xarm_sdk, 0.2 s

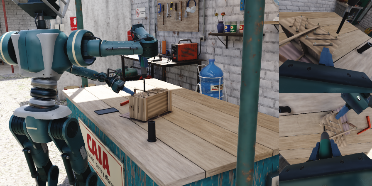R 399 -405 349, 13 -10 -99, 58 81 0, 32. L 421 -312 169, 12 -88 -47, -99 -13 -1, 0. Base. Camera -1197 -972 599, 91 34 -24, 35 -94 -3
right.set_servo_cartesian([399.5, -404.6, 349.1, -179.9, 9.5, 144.6])
right.set_gripper_position(248)
left.set_servo_cartesian([421.1, -312.2, 168.5, -179.3, -62.1, -82.9])
left.set_gripper_position(0)
base.move(0.0, 0.0, 0.0)

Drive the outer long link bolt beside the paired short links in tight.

right.set_servo_cartesian([399.5, -404.6, 350.0, -179.9, 9.5, 144.6])
right.set_gripper_position(0)
left.set_servo_cartesian([421.3, -312.0, 167.6, -179.3, -61.9, -83.0])
base.move(0.2, 0.1, 0.0)
